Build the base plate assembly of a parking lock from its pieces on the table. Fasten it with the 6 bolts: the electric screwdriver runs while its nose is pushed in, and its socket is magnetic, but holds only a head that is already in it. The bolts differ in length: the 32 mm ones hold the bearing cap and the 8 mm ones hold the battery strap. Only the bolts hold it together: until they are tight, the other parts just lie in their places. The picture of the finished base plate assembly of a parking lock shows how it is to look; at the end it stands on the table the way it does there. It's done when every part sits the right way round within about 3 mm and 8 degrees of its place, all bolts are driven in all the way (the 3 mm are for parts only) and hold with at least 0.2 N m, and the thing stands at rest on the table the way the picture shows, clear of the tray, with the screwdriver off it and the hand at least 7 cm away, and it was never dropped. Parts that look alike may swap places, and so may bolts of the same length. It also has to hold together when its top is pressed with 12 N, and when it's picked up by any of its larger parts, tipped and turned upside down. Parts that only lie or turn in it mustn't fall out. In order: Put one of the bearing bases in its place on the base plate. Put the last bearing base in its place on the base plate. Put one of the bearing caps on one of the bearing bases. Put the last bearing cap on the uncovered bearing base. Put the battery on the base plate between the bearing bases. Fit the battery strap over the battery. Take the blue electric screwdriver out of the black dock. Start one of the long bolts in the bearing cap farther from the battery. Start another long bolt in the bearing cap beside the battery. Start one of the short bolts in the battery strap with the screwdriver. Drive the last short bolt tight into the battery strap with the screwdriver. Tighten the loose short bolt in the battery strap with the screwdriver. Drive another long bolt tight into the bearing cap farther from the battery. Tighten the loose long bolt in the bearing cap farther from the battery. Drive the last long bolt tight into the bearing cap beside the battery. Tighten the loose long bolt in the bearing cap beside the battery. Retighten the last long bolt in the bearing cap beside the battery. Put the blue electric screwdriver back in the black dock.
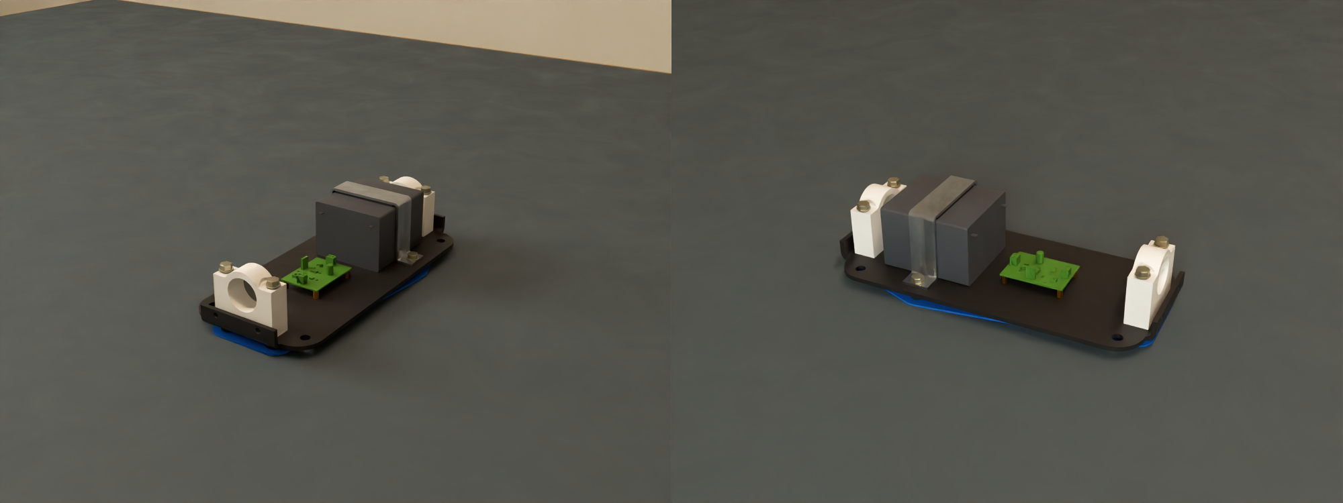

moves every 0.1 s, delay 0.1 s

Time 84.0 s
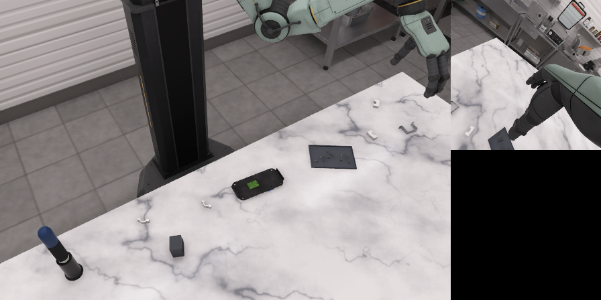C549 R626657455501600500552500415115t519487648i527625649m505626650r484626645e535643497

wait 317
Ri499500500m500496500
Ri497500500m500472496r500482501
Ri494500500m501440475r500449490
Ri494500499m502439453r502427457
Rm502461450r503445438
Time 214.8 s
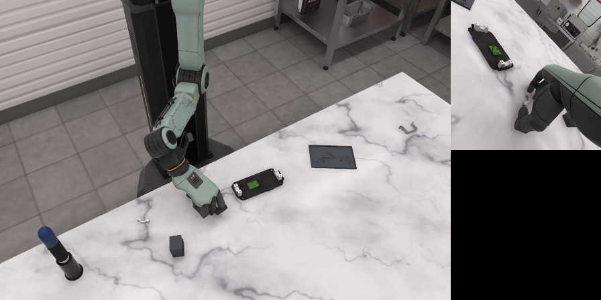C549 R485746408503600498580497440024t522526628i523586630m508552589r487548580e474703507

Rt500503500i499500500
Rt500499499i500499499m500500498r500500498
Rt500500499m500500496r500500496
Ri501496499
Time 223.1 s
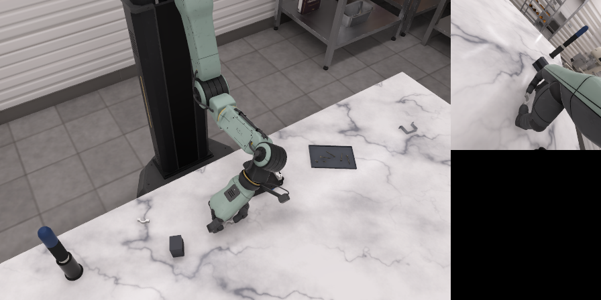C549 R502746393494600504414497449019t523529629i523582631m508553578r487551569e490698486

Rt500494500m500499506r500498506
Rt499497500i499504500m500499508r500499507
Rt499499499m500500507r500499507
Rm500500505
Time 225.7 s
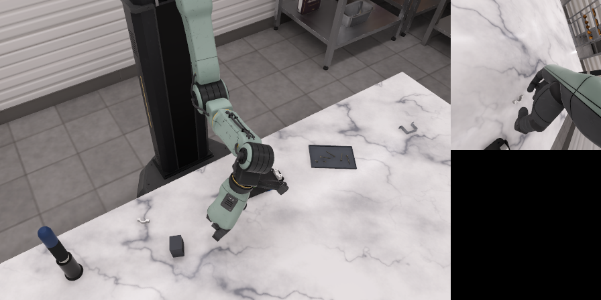C549 R501737393494592539446529421027t522524628i522589631m508552589r487549579e489695475

R501497499508485495500
R500497499508486495500
R500497499507485495500
R500497499506485495500
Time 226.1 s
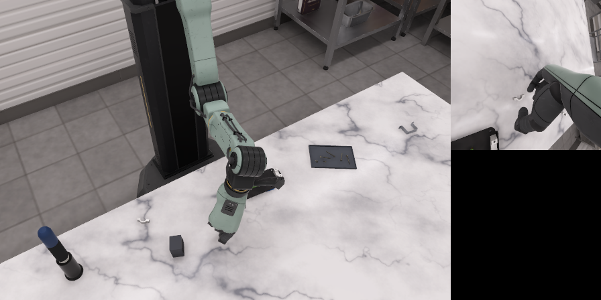C549 R502735393490587548468543415027t522524628i522589631m508552589r487549579e488693472

R501496499506485494500
R501496500506485494500
R500497500505484494500
R501498500504484494500
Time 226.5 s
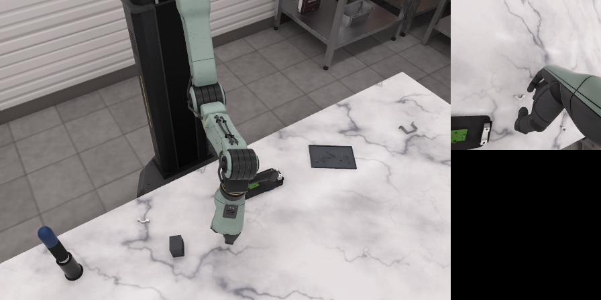C549 R501734393485584553496553415027t522524628i522589631m508552589r487549579e487692468

R501497500504485493500
R500497500503485493500
R500497500502484493500
R501497500502484493500
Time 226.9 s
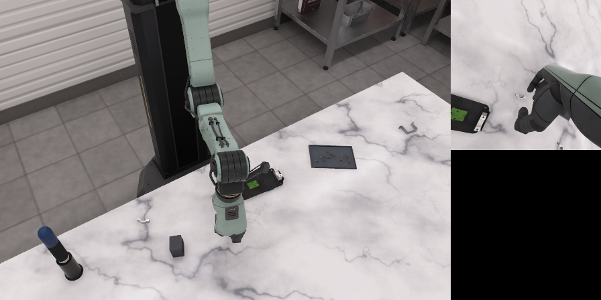C549 R501733393481583552519556419027t522524628i522589631m508552589r487549579e485691467

R501497500502484493500
R500498501501484493500
R500498502500484493500
R500497502499485493500
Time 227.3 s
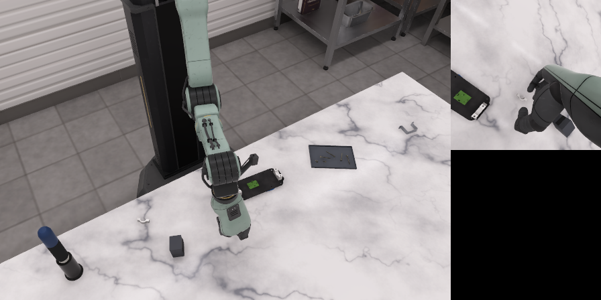C549 R502732393477584548544554428027t522524628i522589631m508552589r487549579e484691466

R500496501499485493500
R500496501499484493500
R500496501498484493500
R499496501497485492500
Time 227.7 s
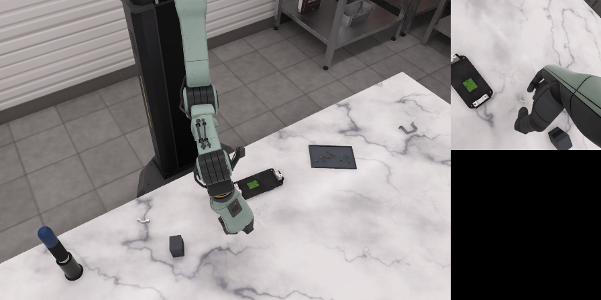C549 R502730393475588541566546440027t522524628i522589631m508552589r487549579e482691466

R499496502497485492500
R500496502496485492500
R500497501495486493500
R500498501497490495500
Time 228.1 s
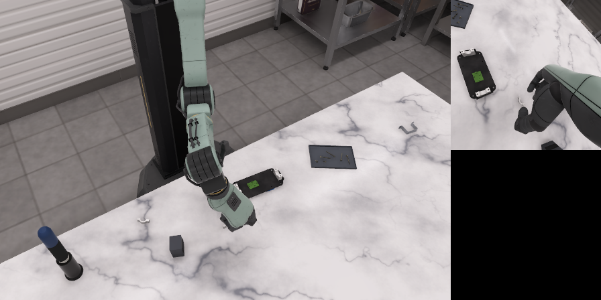C549 R502729393477593529583534455027t522524628i522589631m508552589r487549579e480692467

hold
hold
R500500500500500500500
hold
hold
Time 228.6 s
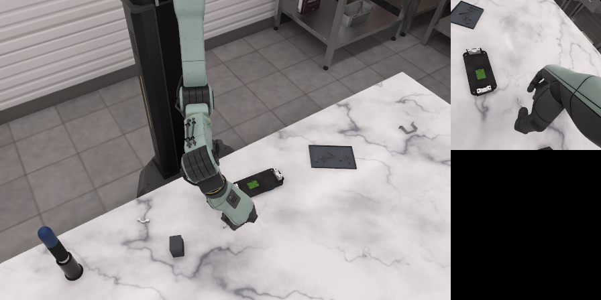C549 R502728393478594526586531460027t522524628i522589631m508552589r487549579e479692467

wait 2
Rt501498505i499504506
Rt501489515i498515516
Rt500476519i498528517
Rt501468513i499529510
Rt498476504
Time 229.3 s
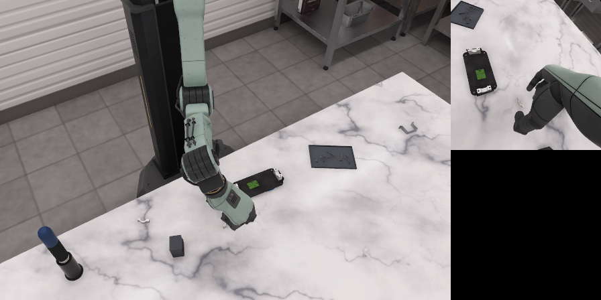C549 R502728393478594526586531460048t523512643i520606647m508552589r487549579e479692467

Rt497488500i500507499
Rt497496499
hold
hold
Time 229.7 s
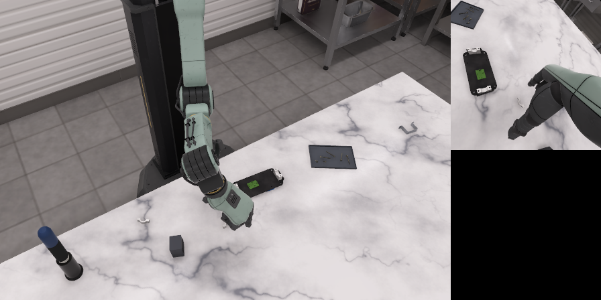C549 R502728393478594526586531460081t520487648i520623649m508552589r487549579e479692467

hold
hold
hold
R500499500499498499500t500504501i500499500
R499498501497493496500t500505502i500496501
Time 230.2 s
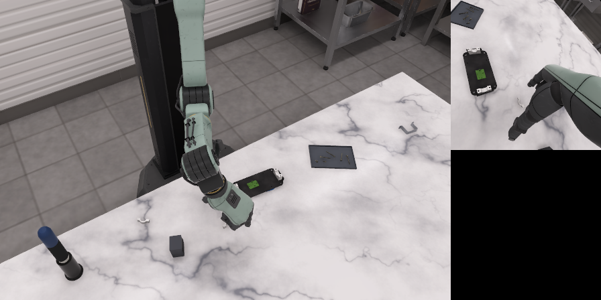C549 R502728393479594526587530460080t520487647i520621650m508552589r487549579e479692467

R499497501494488494500t500511503i500490502m500500498r500500498
R499497501493486493500t500522504i500481503m500500496r500500496
R499497502493486492500t500522503i500481502
R499497502492486492500t501529502i502476500m500500496r500500497
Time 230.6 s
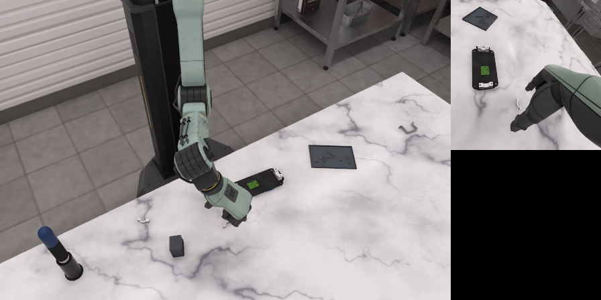C549 R501727393484598513595519474052t520505651i520601654m508552586r487549577e477693469

R499497501491487493500t500517501i501488499m500500496r500500497
R499497502491487493500t500498497i499509497m500500505r500500504
R498497502491487493500t499494496i497517497
R498497501490488493500t500491496i498517496
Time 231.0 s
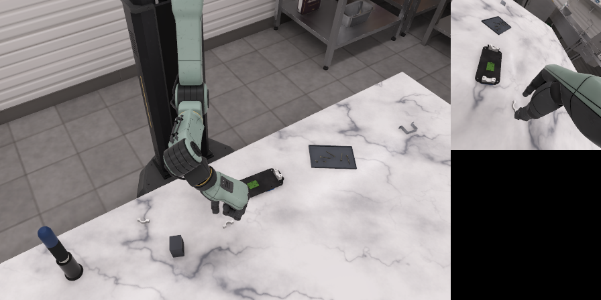C549 R501726393494600497600506493029t520521652i520588653m508552586r487549577e475695473

R498498501490488493500t500498498i500503498r500500502
R498500502489488494500t500496499i500502499
R498502501488489494500t500501500i500498500
R498504502488489493500t500503500i500499500
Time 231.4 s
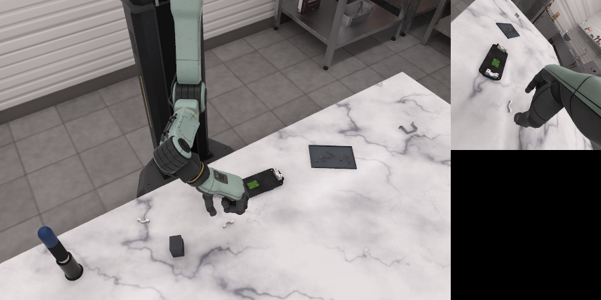C549 R501725393505598480599497511039t520516649i519597650m508552590r487549580e473696477

R498504502488489494500t500511499i501492499m500500498r500500498
R498505502487490494500t501522497i502480497m500500496r500500496
R498505502487491494500t501523496i502479496
R498505502487491494500t500495501i499503501m500500499r500500499
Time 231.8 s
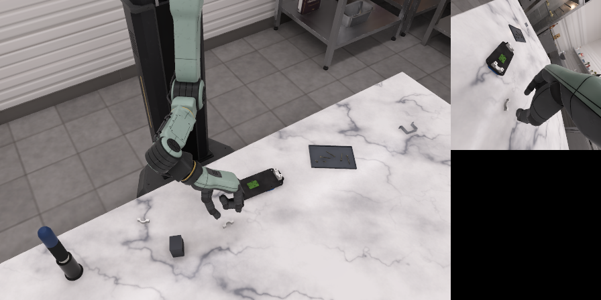C549 R501727393521590462595491530011t520536646i521579648m508552586r487549576e471699484

R499505502486491495500m500500503r500500503
R498506501485492495500
R498506502485492495500
R499506502485492495500
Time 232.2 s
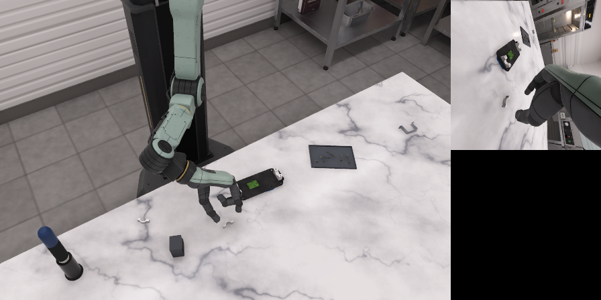C549 R501728393532579448590492543029t520523649i519590650m508552589r487549579e471700488

R499508502485493495500
R499510502486494496500
R499511502488496497500
R500512500
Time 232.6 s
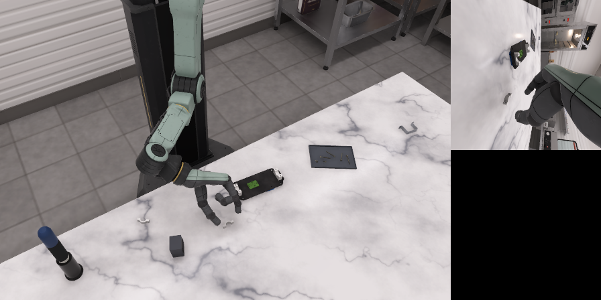C549 R501732393543564436585497553030t520522649i519590650m508552589r487549579e471701494

R501511500499499500500
R501506500500499500500
hold
hold
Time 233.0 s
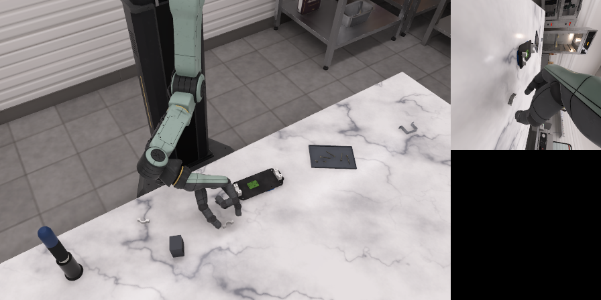C549 R501735393544561435584497554030t520522649i519590650m508552589r487549579e471701495

hold
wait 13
R500502500
R500508500
R500512500
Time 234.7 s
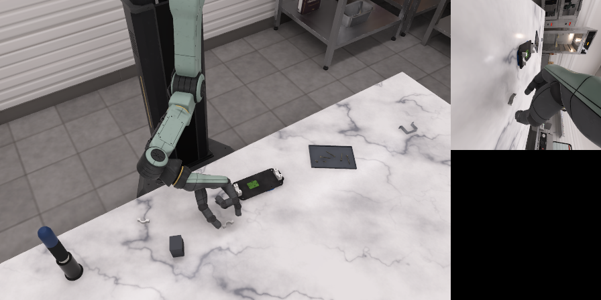C549 R501735393544561435584497554030t520522649i519590650m508552589r487549579e471701495

R500513500
R500511500
R500509500
R500506500
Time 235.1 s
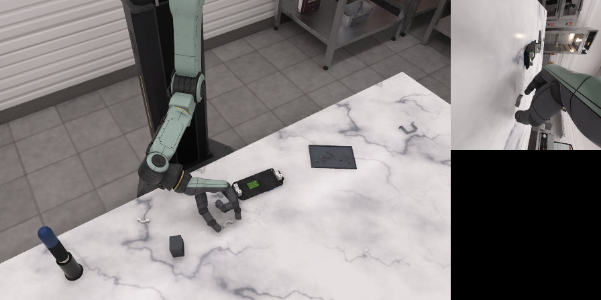C549 R501741393544561435584497554030t520522649i519590650m508552589r487549579e471701495

hold
hold
Rt501502500i500499500
Rt501506500i500495500
Rt501509500i501492500
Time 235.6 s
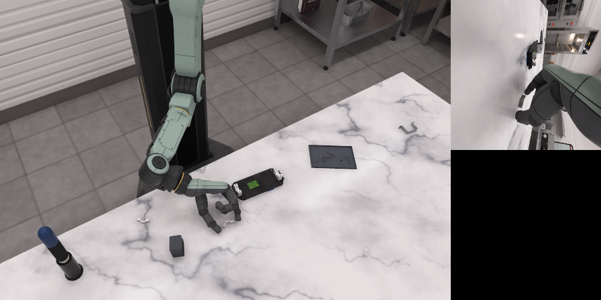C549 R501742393544561434584498554030t519522649i519590650m508552589r487549579e471701495

Rt501512500i501490500
Rt501511500
Rt501503499i500496499m500500499r500500499
Rt502504498i501493498m500500496r500500496
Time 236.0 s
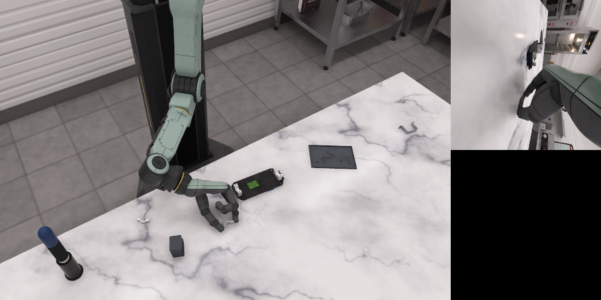C549 R501742393544561434584498554016t518531649i520582651m508552589r487549579e471701495

hold
Rt502507499i501493499m500500496r500500496
Rm500500496r500500497
Rm500500496r500500497
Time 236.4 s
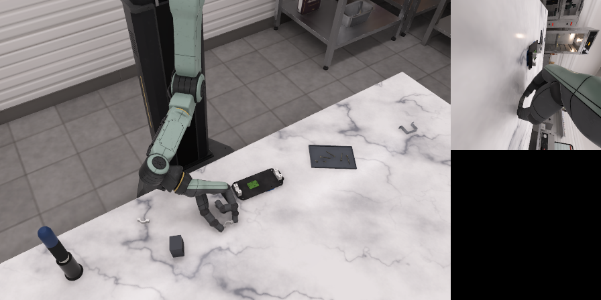C549 R501742393544561435584498554016t519531648i521580650m508552585r487549575e471701495

Rm500500496r500500497
Rm500500496r500501497
hold
Rm500501498r500501498
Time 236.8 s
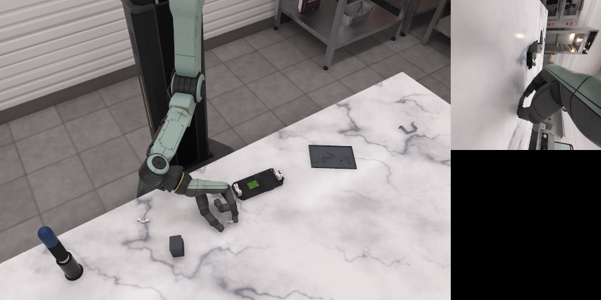C549 R501742393544561435584498554016t519531648i521580650m508553579r487549571e471701495

Rr500501499
R501495502501501500500
R501487505503502499500
R501483506507505498500t500507499
R501484505511508497500
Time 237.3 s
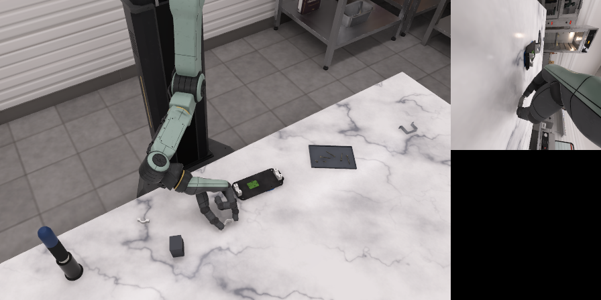C549 R501739394543563435585496553017t520531649i521581650m508553578r487550570e471702496

R502486504513510496500
R502487504514511495500
R502489505514511495500
R502490505514511496500
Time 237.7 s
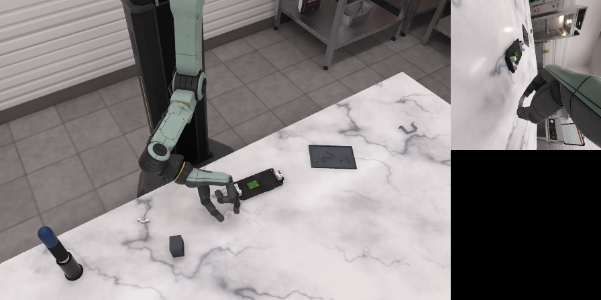C549 R502733396538572442591482538017t519531649i521581650m508553578r487550570e472702498

R502491505514511496500
R502491504514511495500
R502492504514511495500
R502493505514511496500
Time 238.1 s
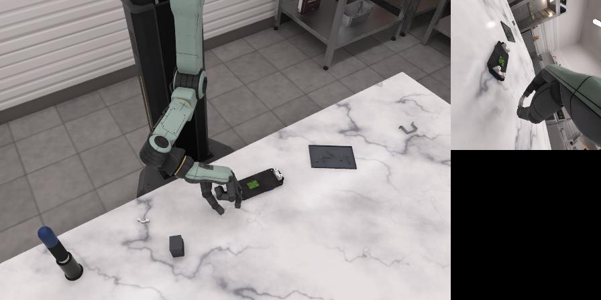C549 R502730399534581453594470517017t519531649i521581650m508553578r487550570e472702500

R502493505514511496500
R502493505514511496500
R502494505514511496500
R502496506514511495500
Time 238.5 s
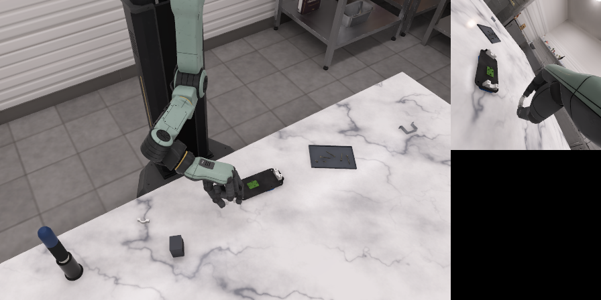C549 R503727402533588466593463493017t519531649i521581650m508553578r487550570e473702502

R501497506514511495500
R501497506514511496500
R502497506514511496500
R502498507514511496500
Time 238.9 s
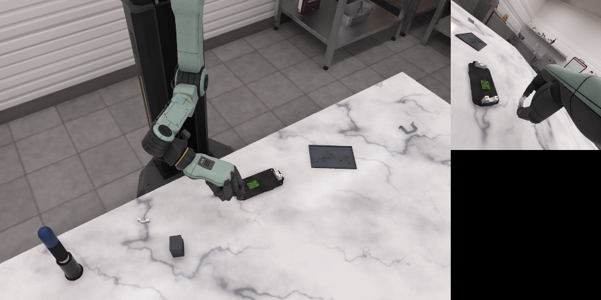C549 R504726405534592480587461469017t519531649i521581650m508553578r487550570e473703504

R501499507514511496500
R501500507514511496500
R501501507514511496500
R501501507514510496500
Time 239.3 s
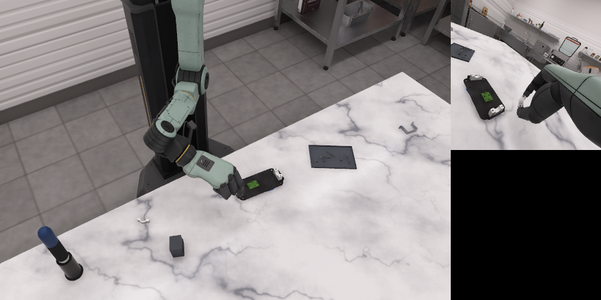C549 R504725409538592494577465447017t519531649i521581650m508553578r487550570e474703506

R501501507514511496500
R502501507514511496500
R502502508514511496500
R502503509514511496500
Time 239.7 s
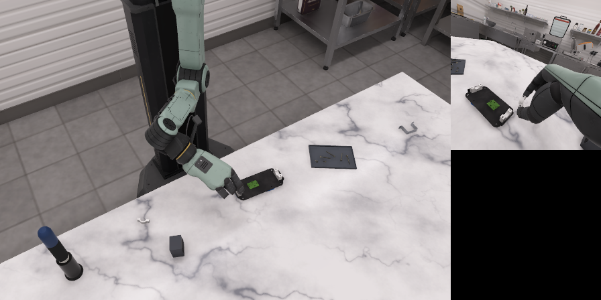C549 R505726412544589507564474428017t519531649i521581650m508553578r487550570e474703509

R502505509514511496500
R501507509514511496500
R501510508513511496500
R502513507513510496500
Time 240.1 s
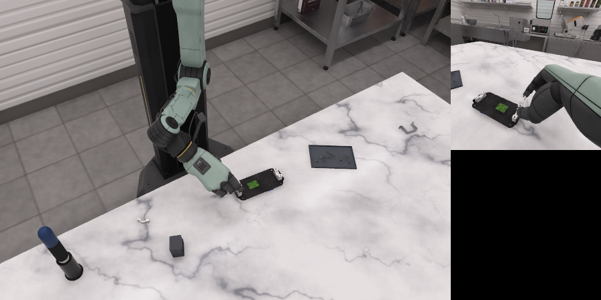C549 R506728417552584518550487414017t519531649i521581650m508553578r487550570e475703513

R502515505510507498500
R501515502
R500511500
hold
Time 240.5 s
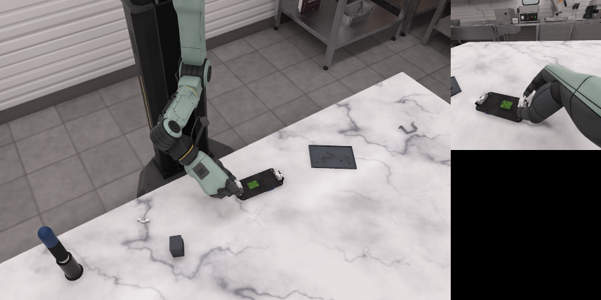C549 R507734419557579523540498408017t519531649i521581650m508553578r487550570e475703516

R500500500
hold
hold
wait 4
R500500500500500499500
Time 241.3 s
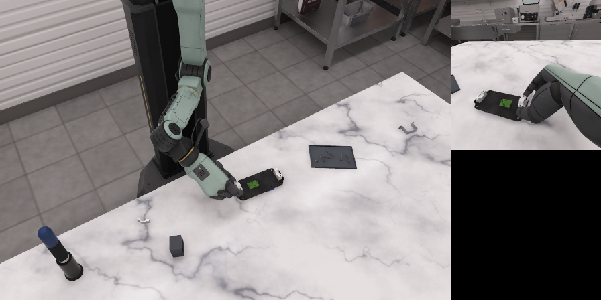C549 R507735419557579523540498408017t519531649i521581650m508553578r487550570e475703516

hold
hold
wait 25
R500502500501500499500
R499505500503500496500
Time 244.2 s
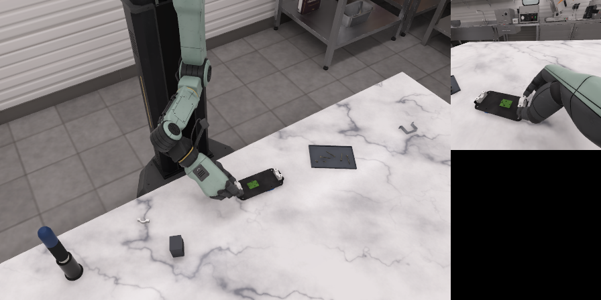C549 R507735419558578523540497408017t519531649i521581650m508553578r487550570e475703516

R498506500503501495500
R499505500
R500504500t500503499i500497499
Rt499500500i500499500
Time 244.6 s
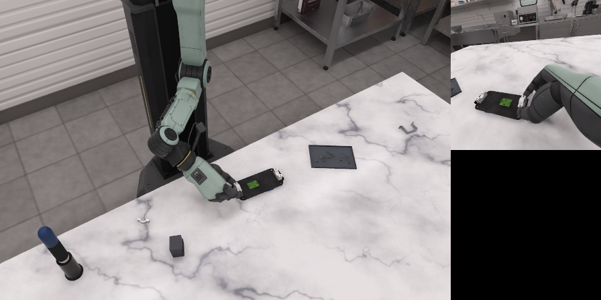C549 R507737419562575525539498408017t519531649i521581650m508553578r487550570e475703515

Rt500499500i500502500
Rt500498500
Ri500502500
Rt500498500i500502500
